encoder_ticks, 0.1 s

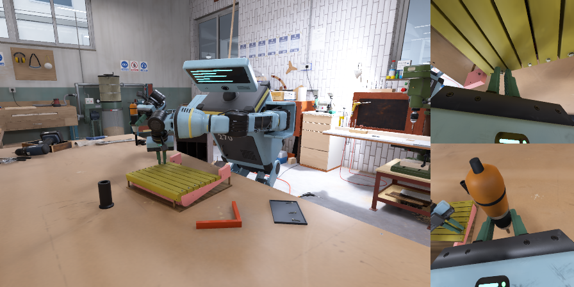R joints 89 76 -26 137 -117 78 47, 514 -328 987, 81 10 -57, 12 -99 0, 35. L joints 127 -3 -88 56 -66 87 105, 543 -102 840, -28 -29 -91, 73 -68 -1, 11. Torso joints 268. Base. Camera 1240 719 1153, -78 -59 -22, -60 80 0
3060,2908,1747,3602,721,2934,2586,35,3497,2015,1048,2683,1294,3033,3248,11,268,0,0,2048

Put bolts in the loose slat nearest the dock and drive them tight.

3061,2907,1748,3603,722,2936,2587,0,3516,2024,1053,2695,1301,3047,3267,16,268,0,0,2048
